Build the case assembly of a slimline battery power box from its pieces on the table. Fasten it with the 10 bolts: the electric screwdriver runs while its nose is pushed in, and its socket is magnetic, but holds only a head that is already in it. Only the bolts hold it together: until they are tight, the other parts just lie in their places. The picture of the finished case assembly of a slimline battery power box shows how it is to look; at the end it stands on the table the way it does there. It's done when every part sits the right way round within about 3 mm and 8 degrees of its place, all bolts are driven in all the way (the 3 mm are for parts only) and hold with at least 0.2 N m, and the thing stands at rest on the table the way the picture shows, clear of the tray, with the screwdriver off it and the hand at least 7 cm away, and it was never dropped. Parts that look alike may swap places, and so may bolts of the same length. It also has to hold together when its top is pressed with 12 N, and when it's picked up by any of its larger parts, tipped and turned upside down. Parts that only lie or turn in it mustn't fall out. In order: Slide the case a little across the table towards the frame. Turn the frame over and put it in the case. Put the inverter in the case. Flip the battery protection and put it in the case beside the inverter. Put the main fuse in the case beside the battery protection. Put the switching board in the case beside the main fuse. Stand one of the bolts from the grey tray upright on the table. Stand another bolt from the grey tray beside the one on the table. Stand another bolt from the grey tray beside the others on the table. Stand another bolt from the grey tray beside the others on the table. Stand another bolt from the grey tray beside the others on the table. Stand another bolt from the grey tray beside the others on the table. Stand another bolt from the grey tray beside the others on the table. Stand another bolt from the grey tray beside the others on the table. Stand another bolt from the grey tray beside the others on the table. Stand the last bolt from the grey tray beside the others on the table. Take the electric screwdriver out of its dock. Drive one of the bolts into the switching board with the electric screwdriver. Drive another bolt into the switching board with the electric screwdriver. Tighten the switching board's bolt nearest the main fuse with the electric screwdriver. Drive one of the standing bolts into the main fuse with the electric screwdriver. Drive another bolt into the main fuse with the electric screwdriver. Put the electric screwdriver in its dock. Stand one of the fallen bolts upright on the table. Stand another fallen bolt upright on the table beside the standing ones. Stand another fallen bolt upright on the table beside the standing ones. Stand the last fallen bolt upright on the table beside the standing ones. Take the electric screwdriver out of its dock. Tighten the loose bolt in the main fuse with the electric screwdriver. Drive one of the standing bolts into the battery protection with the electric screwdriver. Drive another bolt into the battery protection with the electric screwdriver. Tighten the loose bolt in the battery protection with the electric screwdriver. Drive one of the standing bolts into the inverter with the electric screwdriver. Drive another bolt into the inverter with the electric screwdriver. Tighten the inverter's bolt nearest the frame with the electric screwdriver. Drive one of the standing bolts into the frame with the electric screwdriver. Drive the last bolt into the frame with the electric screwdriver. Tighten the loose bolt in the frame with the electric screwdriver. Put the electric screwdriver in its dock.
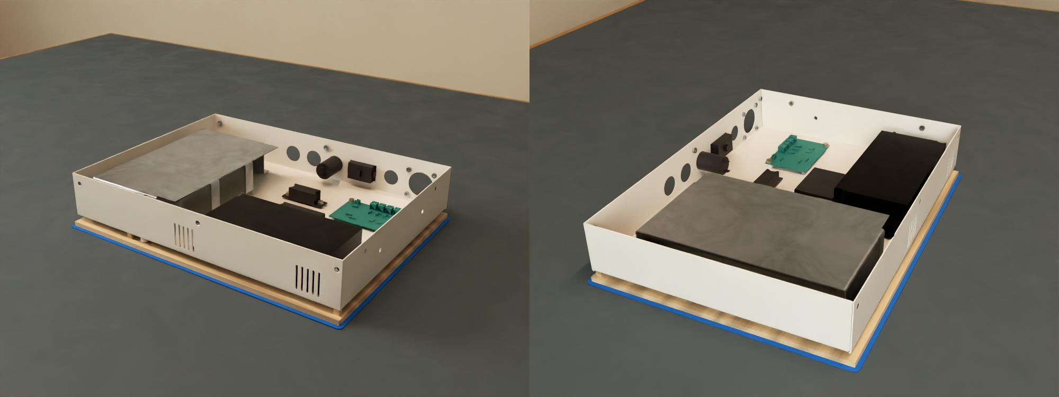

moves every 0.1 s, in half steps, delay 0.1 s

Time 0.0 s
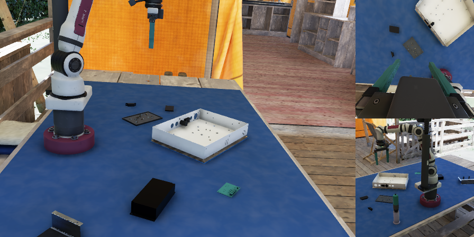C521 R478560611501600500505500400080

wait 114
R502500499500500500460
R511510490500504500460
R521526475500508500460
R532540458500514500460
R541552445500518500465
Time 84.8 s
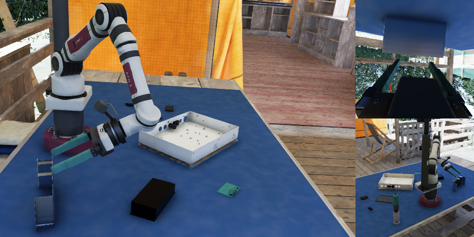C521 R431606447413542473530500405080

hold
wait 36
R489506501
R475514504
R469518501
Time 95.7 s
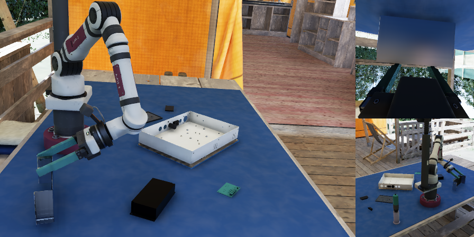C521 R423608445414542472531500405071

R517458525486502491500
R541454535475506482500
R562458540464510474500
R570468540458512468500
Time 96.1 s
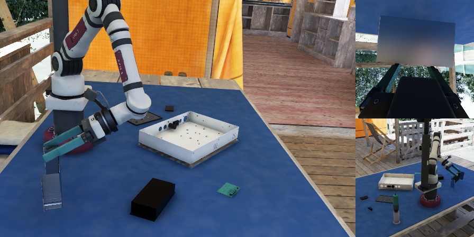C521 R428600450417546468529487405071

R571478537459514465500
R572484535461514464500
R577486534462516461500
R576492537465518459500
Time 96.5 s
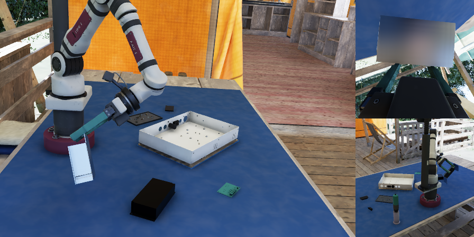C521 R443595459427555459513452413071

R572498539467520459500
R573500541469522458500
R574498543471524457500
R574500547472526456500
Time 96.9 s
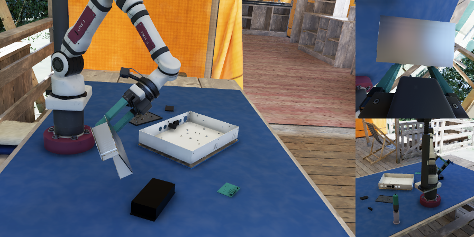C521 R459593467439564453484432429071

R572502552475528457500
R573504559477528456500
R571506562480530454500
R566508567483534455500
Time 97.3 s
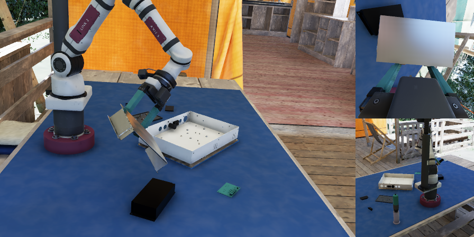C521 R475594479451571450449430450071

R565508572484536456500
R562512576488536459500
R562514580489538458500
R558516585490540460500
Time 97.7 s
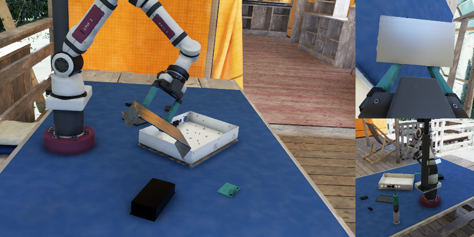C521 R489596495463579451419447476071

R553520588492542463500
R551522593493544465500
R548524597494544467500
R544528597495544469500
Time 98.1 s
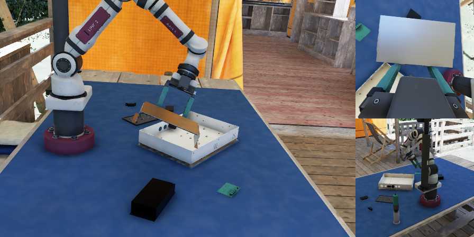C521 R502601517472585456404474512071

R538532595497544472500
R534538595496544475500
R533544593496542479500
R536556587496536484500
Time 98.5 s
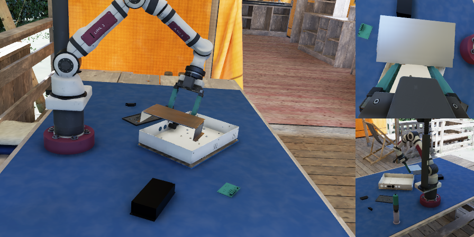C521 R510609538475589461411494545071

R537566575497528486500
R528574549499518489500
R517576520500508496500
R508558507
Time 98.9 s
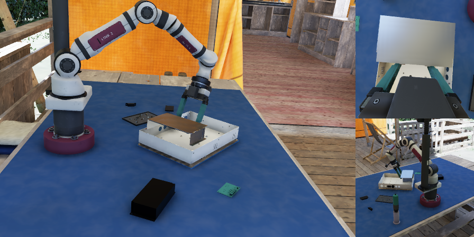C521 R516622550475590464420502560071

R504536503
R501516502
R500504500
R500500500500500500500
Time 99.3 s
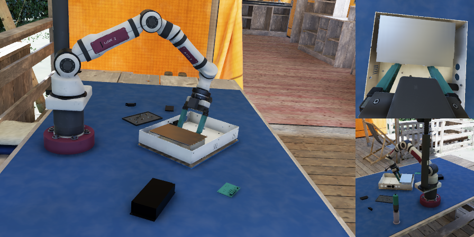C521 R517631551476590464420502560071

hold
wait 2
R500498500498500501500
hold
hold
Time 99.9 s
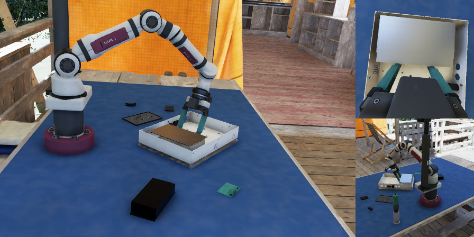C521 R517631551476590464420503561071

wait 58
R500500500
R504506498
R507512496499498503500
R505512497
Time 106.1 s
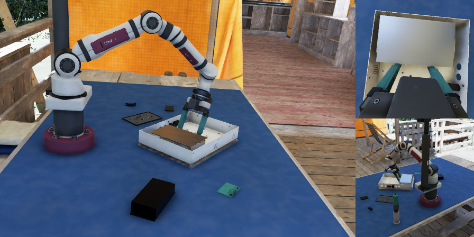C521 R518632551475590464420502560071

R503508501500498500500
R501504502
hold
hold
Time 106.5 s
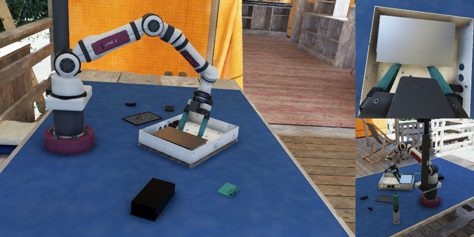C521 R518634551475590464420501559071

hold
hold
hold
hold
hold
hold
hold
hold
hold
hold
hold
hold
hold
hold
hold
hold
hold
hold
hold
hold
R504502498
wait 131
